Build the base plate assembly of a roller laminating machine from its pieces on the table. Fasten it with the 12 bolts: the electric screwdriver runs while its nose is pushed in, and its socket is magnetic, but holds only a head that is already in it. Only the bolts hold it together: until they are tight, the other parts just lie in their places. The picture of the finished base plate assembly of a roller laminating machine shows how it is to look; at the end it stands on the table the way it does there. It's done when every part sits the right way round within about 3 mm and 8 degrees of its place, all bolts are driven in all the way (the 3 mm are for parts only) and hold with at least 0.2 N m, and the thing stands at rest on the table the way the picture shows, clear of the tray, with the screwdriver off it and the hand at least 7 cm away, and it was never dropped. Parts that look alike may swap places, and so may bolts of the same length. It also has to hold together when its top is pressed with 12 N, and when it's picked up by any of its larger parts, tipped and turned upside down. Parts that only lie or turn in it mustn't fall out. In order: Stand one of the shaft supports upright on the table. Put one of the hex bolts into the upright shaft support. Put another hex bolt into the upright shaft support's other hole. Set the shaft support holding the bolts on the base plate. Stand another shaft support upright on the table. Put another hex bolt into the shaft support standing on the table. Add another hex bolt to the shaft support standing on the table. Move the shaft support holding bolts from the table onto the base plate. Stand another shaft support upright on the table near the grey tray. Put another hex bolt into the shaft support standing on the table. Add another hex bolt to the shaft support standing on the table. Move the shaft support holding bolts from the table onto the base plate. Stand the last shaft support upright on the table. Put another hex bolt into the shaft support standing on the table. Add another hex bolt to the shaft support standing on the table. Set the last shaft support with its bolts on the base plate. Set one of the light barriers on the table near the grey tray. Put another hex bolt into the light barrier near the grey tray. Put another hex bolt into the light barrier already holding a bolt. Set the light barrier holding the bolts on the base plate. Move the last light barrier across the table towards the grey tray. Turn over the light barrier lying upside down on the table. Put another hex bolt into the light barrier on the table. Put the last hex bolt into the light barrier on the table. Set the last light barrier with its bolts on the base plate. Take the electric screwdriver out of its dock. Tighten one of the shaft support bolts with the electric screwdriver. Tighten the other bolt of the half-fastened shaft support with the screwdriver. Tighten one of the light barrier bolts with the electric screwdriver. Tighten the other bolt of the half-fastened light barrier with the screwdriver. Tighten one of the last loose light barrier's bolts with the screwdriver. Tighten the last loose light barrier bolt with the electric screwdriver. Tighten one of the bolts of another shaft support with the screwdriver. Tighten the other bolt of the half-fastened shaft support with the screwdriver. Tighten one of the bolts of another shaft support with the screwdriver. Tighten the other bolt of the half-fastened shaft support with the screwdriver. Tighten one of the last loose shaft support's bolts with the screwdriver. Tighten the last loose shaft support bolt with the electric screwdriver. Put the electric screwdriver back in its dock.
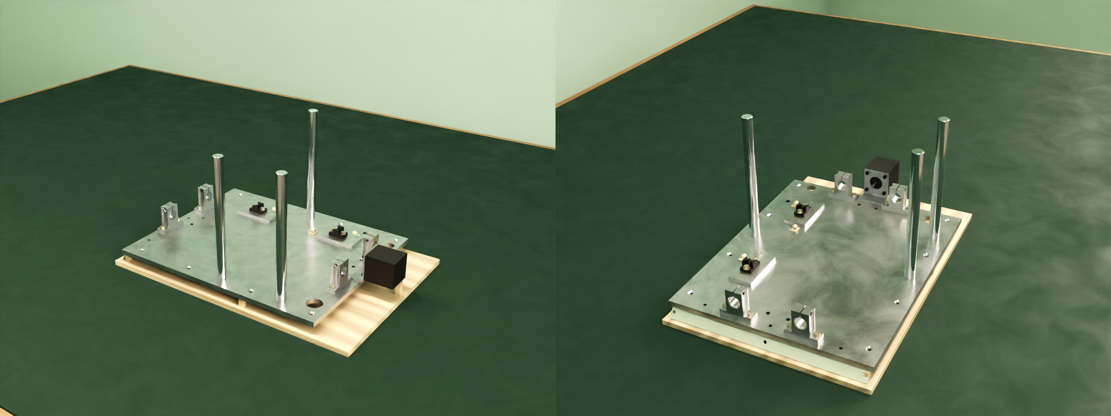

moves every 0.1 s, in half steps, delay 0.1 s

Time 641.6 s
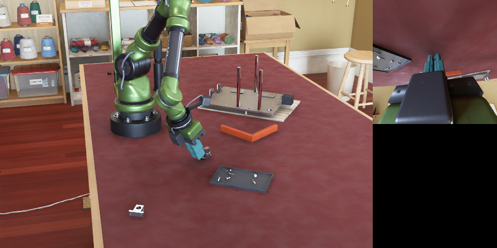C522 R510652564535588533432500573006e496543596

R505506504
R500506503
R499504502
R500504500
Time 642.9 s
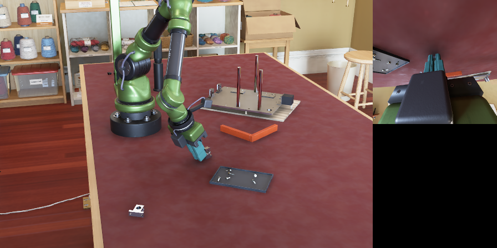C522 R511654565535588533432500573006e497544596

R501502498
hold
hold
hold
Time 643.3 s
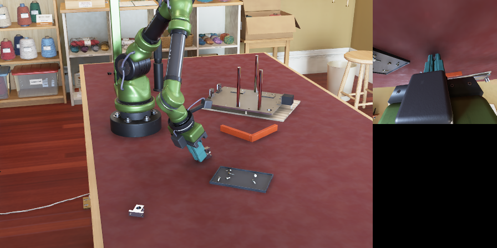C522 R511654565535588533432500573006e497544596

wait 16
R500502500
R500504500500500500506
hold
hold
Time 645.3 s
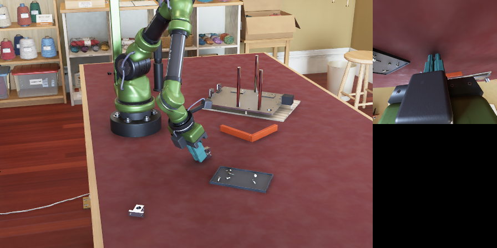C522 R511654565535588533432500573007e497544595

hold
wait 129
R498498499
R498492499
R497484497
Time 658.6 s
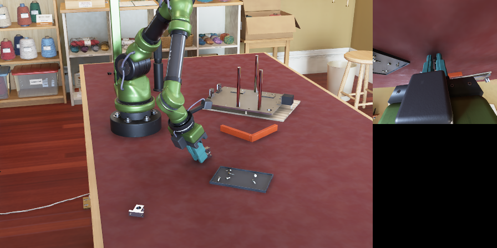C522 R511654565535588533432500573012e497544596

R495478496499500502514
R491474495496500505500
R488478496490498510500
R487488494482498516500
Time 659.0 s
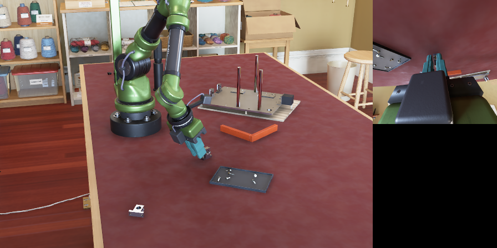C522 R509649564532590529432500573024e495540600

R484498495474498525500
R483506496465498533500
R481510498460498540500e531494582
R484508495457498543500
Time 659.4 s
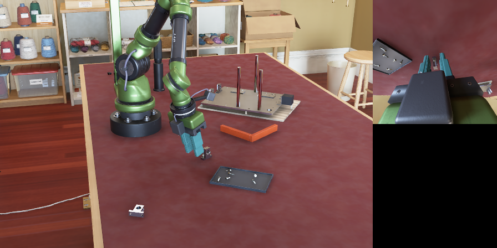C522 R505650563510599507430502572026e498537614

R488502493457500543500
R495494491459502544500
R499486489460504542500
R503480487464504541500
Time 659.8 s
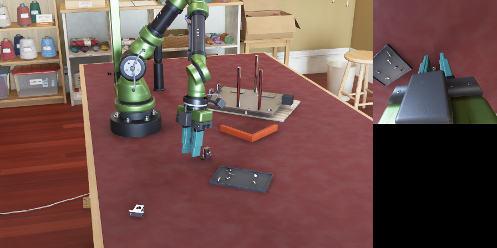C522 R503648561478595477430502572026e511545635

R505480491471504536500
R504484495479502526500
R503490497486502517500
R501496498492502509500
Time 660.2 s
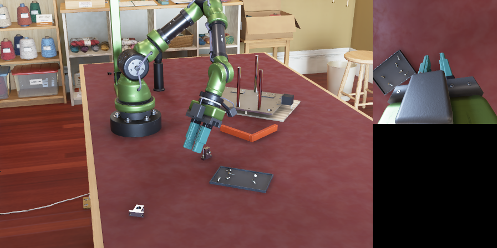C522 R504645559459583462432500573026e520559648

hold
hold
hold
hold
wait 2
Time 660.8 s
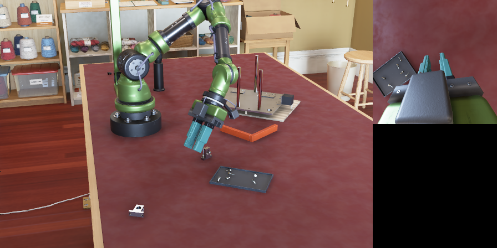C522 R504645559458582461432500573026e521560649

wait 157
R503496503504500495500
R508492506510500490500
R516490513517498483500
R522488518523498475500
R525490526532498467500
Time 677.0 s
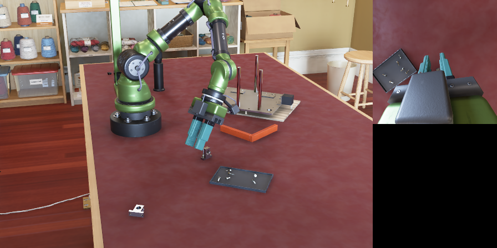C522 R507643561467589468431500573026e515550644

R530492530536498462500
R530494527533498465500
R528498523528498472500
R520500516521500478500
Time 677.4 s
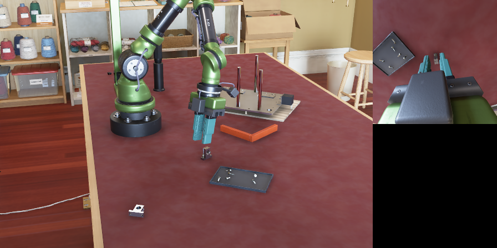C522 R513642567491599491430500572026e503538632

R512502510514500486500
R505502507508500494500
hold
R500500500
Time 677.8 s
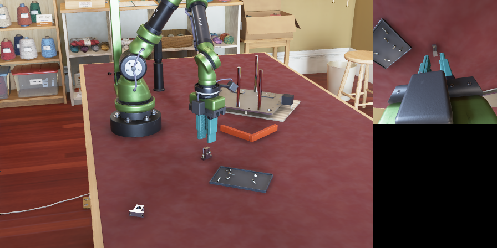C522 R515642569499600500430499572026e500537628

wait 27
R500502500
R500508500
R499516502
R499524502
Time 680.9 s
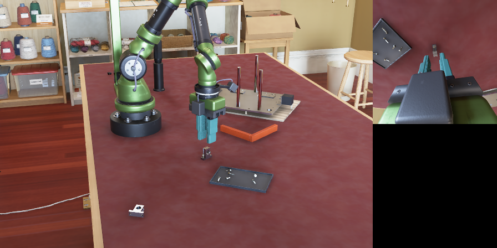C522 R515643569499600500430499572026e502537628

R499532502
R500532500
R500524500
R500516500
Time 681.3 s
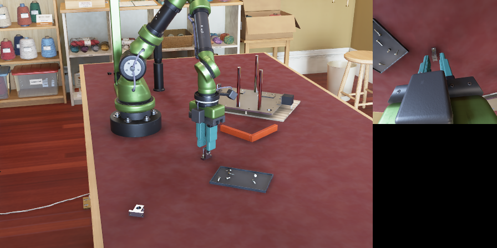C522 R515650569499600500430499572026e505540626

R500512500498500499500
hold
hold
hold
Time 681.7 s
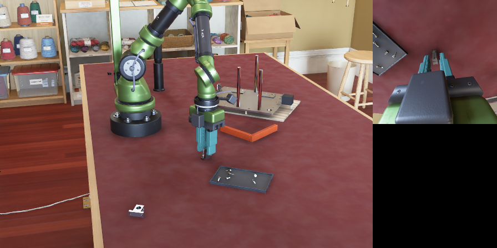C522 R515651569500600500430500572026e506540625

R500500500500500500480
hold
hold
hold
hold
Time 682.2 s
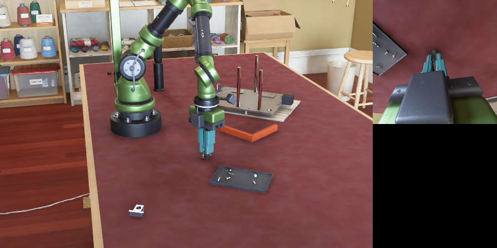C522 R515651569500600500431500572011e506540625

hold
hold
hold
hold
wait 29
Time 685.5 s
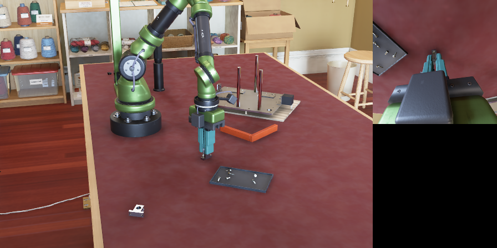C522 R515651569500600500431500572011e506540625

hold
hold
hold
hold
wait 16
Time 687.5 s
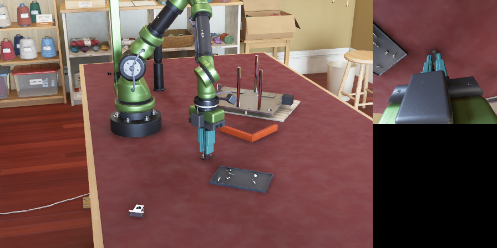C522 R515651569500600500431500572011e506540625

hold
hold
hold
hold
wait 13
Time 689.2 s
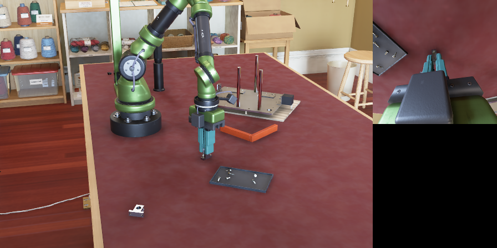C522 R515651569500600500431500572011e506540625

hold
hold
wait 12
R500494500
R500486500
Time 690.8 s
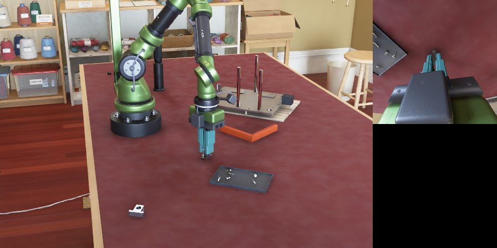C522 R515651569500600500430500572011e505540625

R500478500
R502470501
R506460508502498501500
R511450514e476484527
